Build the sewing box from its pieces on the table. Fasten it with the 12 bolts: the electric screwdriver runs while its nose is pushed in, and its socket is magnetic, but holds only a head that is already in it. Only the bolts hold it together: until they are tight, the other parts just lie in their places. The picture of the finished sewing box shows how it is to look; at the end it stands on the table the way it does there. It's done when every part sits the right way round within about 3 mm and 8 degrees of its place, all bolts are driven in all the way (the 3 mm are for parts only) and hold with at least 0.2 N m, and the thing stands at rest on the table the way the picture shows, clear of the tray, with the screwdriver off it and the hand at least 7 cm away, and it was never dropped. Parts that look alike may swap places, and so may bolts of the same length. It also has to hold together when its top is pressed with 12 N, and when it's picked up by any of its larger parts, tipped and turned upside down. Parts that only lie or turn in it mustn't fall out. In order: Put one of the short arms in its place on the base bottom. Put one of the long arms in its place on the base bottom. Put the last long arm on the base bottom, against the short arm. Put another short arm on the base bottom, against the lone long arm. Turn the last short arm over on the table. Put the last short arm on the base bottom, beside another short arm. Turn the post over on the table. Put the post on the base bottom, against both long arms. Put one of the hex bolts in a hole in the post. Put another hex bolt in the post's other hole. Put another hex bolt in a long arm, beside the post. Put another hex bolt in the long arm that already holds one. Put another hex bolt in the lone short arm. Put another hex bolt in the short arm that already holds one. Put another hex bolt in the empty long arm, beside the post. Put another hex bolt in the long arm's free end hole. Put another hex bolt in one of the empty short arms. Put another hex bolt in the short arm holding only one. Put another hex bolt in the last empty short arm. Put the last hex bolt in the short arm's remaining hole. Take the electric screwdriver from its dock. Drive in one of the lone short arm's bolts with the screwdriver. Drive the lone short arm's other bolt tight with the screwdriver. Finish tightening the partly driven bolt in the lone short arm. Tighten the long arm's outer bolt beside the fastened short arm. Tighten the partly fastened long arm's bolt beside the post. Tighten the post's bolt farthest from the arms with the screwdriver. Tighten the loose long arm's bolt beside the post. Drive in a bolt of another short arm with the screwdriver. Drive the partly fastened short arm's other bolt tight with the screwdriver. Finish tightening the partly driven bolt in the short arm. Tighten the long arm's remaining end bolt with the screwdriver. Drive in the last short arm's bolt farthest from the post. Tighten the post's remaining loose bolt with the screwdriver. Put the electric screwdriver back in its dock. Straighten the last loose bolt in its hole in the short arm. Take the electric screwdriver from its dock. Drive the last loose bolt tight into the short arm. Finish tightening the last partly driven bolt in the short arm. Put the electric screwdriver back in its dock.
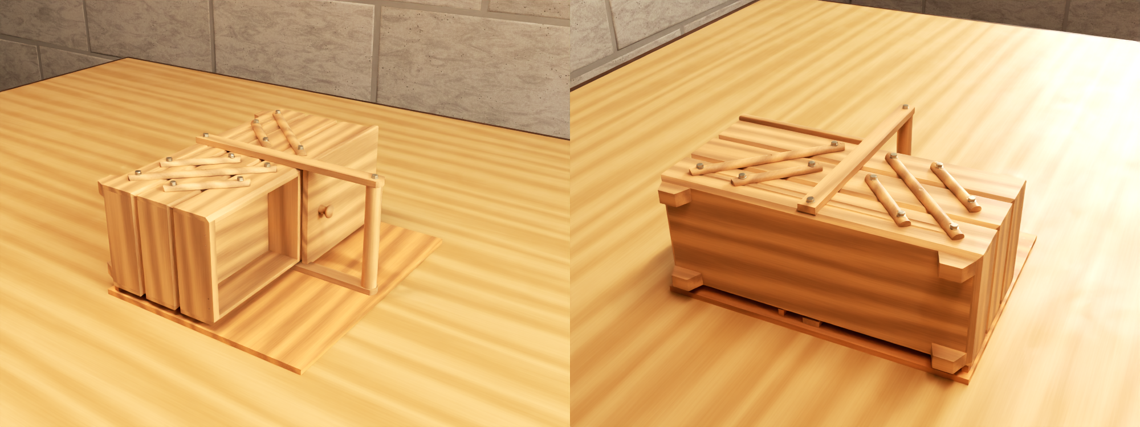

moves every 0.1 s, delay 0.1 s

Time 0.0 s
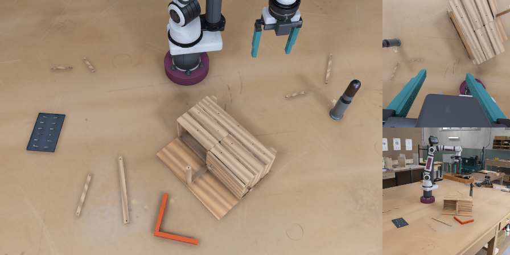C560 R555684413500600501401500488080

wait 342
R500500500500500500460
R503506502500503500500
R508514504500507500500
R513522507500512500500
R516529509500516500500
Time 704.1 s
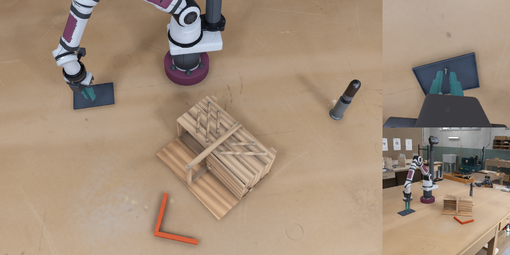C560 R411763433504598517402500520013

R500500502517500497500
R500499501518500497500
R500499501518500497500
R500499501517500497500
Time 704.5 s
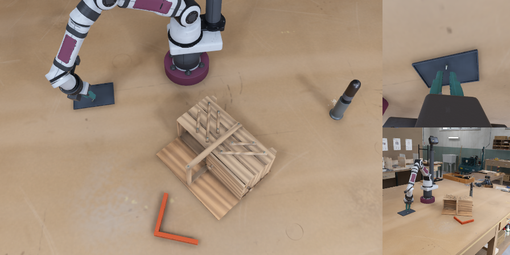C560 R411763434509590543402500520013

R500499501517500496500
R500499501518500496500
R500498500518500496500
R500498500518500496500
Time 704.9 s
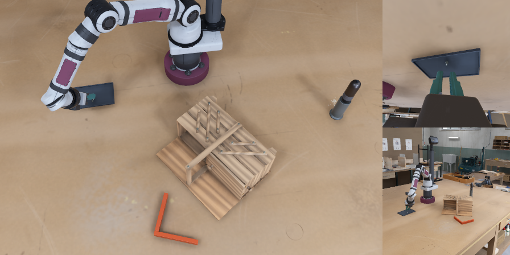C560 R411762434514575565402500521013

R500498501517500496500
R500498501518500497500
R500498500518500497500
R500500500516500496500
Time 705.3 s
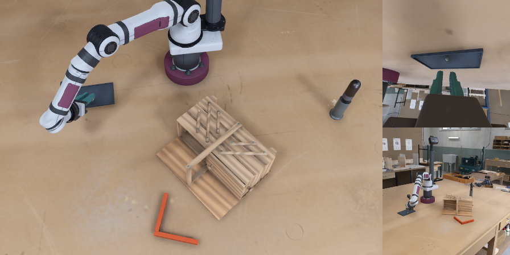C560 R411761434517555582402500521013

R501504500514500497500
R501511501509500498500
R500516501504499499500
R500512501
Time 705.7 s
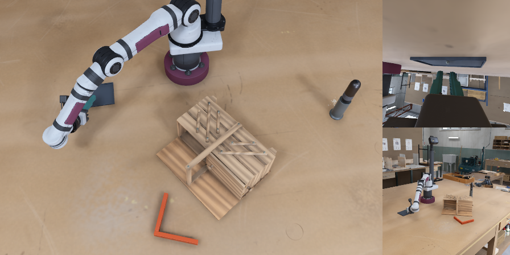C560 R411765434519542589402500521013

hold
hold
hold
hold
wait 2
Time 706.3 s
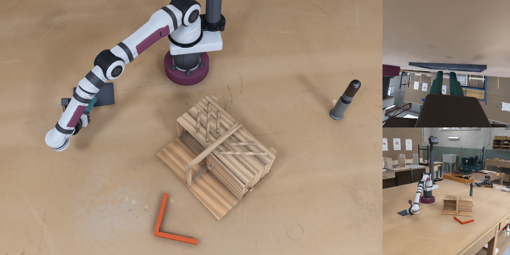C560 R411766434518542589402500520013

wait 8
R499503500
R499506501
R500507501
R500505501
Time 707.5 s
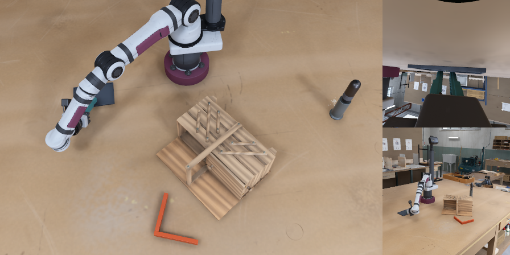C560 R411768434518542589402500520013

R499503500
hold
R500501500
R500501500500500499495
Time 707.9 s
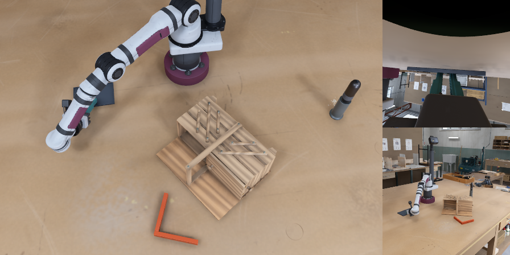C560 R411769434518542589402500520013

hold
hold
R501501500500501500497
hold
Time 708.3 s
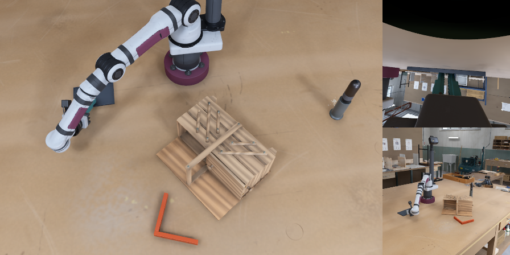C560 R411768434519542589402500521006

R500501500499500500500
R500501500499500500497
hold
R500501500500500500500
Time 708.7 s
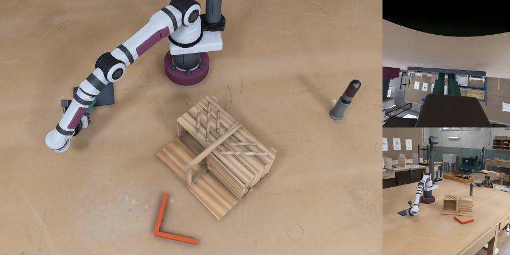C560 R411769434519542589402500521006

hold
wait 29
R500497500
R500491500
R502483498498500500500
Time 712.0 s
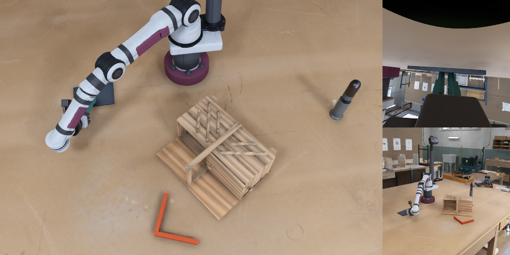C560 R411768434519542589402500521006

R506475495496500501500
R512469491492500502500
R520466486487500503500
R526464482484500504500
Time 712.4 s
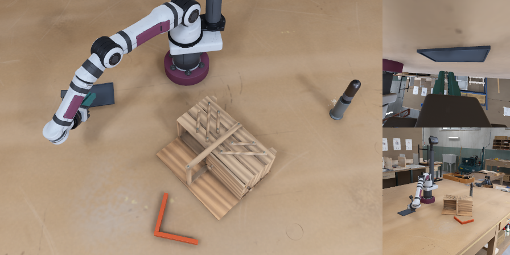C560 R414756431517551585402500520006

R528463481483501504500
R529464480483501503500
R531465480483500503500
R534469480483500503500
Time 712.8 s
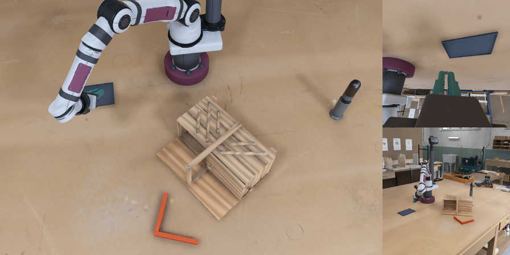C560 R428739422512574567402498520006

R537474480483501503500
R541480480483501503500
R544486481482501503500
R546491482482501503500
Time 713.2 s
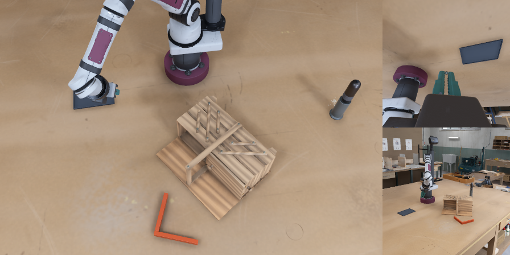C560 R446730414507589545402497520006

R548495483483500503500
R550499484483500503500
R550501485483501503500
R550501485482500502500
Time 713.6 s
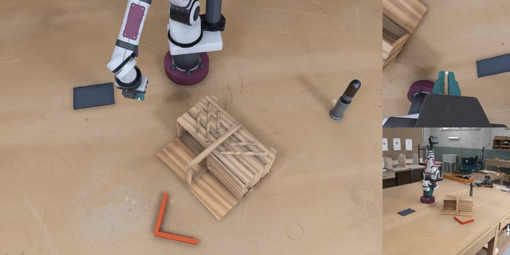C560 R467730407500598522402496521006

R550500487482500502500
R550499489483500502500
R551500492483500502500
R548500495484500502500
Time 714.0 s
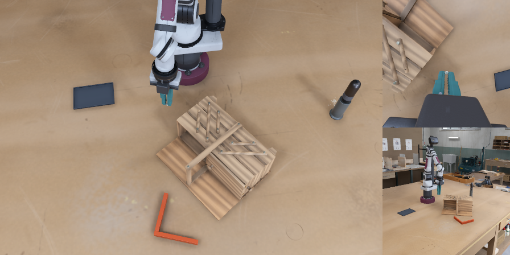C560 R488730403494600496402495522006

R544499498486500501500
R538500499488499501500
R532503499489499501500
R523509500493499499500
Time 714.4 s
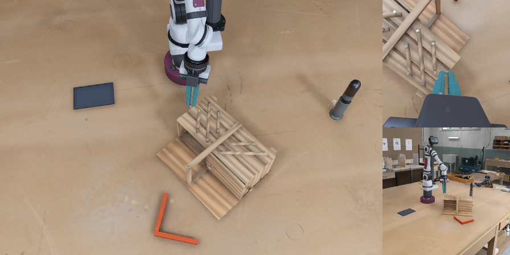C560 R504730402490597477403495522006

R513514500496499498500
R506512500
R503506500500500499500
hold
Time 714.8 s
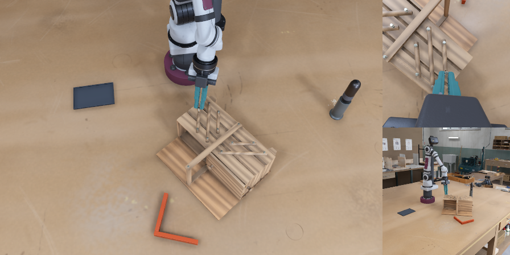C560 R507735402491596474403497522006

hold
hold
hold
hold
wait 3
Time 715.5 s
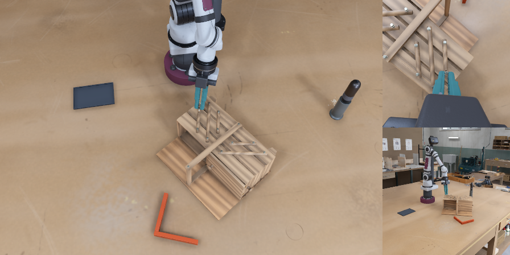C560 R507735402491596474403497522006

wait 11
R500502500
R499505500
R499504500
R499502500
hold
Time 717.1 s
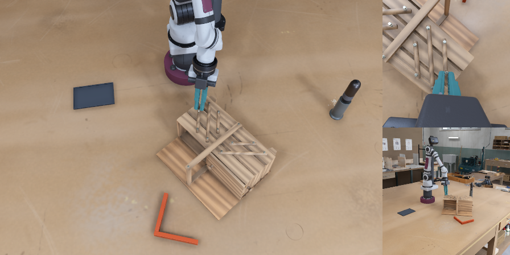C560 R507736402491596474403497522006

hold
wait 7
R501500500
hold
hold
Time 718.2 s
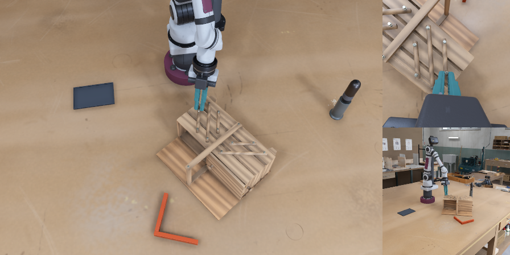C560 R507736402491596474403497522006

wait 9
R500501500
R500502500
R500502500
R500502500
R500502500
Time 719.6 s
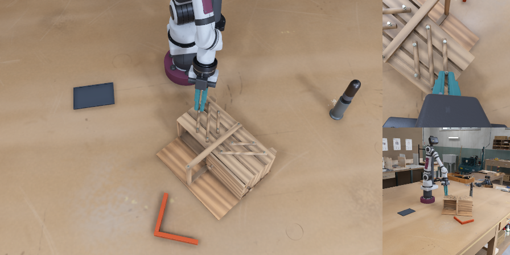C560 R507737402491596474403497522006

R500502500
R500502500
R500502500
R500502500
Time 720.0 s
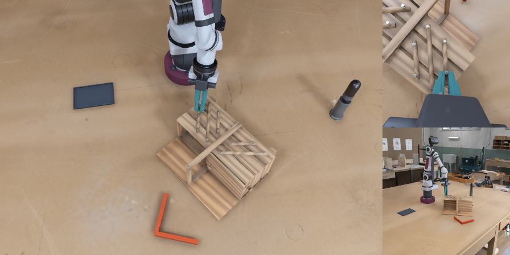C560 R507738402491596474403497522006

R500502500
R500502500
R500502500
R500502500
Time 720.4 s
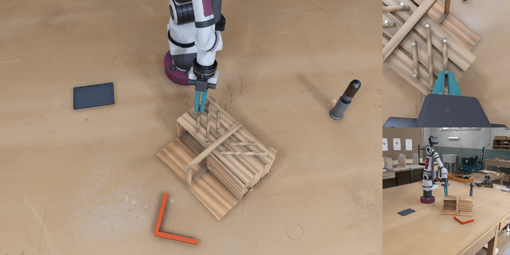C560 R507739402491596474403497522006

R500502500
hold
hold
hold
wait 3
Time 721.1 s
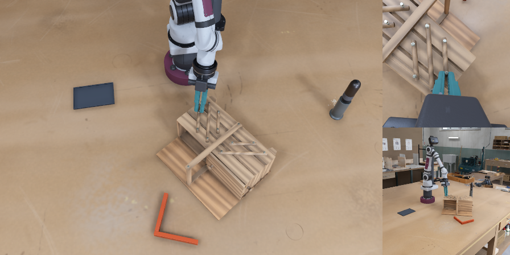C560 R507739402491596474403497522006

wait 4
R500502500500500500506
R500501500
R500500500
hold
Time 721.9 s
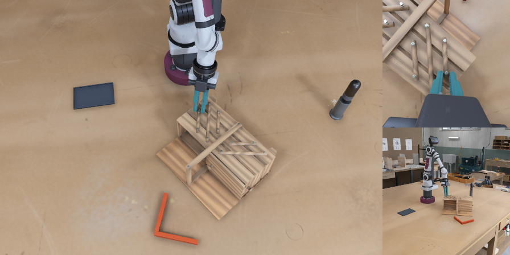C560 R507739402491596474403497522012

hold
hold
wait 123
R500497500
R500492500
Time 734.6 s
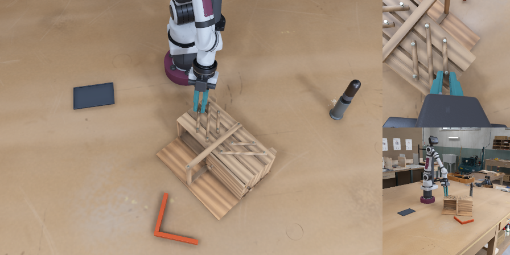C560 R507738402491596474403497522012

R504487499500499500540
R515484498500497500540
R528484496501495500540
R541488496501492500540
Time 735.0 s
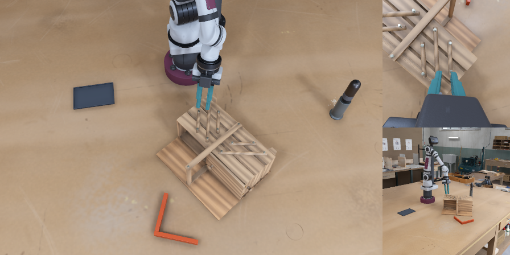C560 R514732401492596474402496518032

R551492496501490499528
R555494497501490499500
R556495499501490498500
R556495500502490498500
